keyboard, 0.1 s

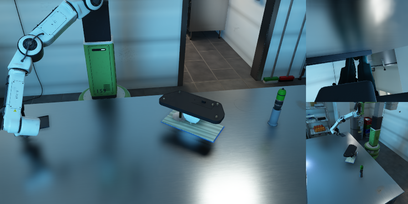R -625 822 1030, -56 53 63, -74 0 -67, 8. Base. Camera 844, 0 55 84, 100 0 0

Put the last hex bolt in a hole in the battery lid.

> d1 r6 x3
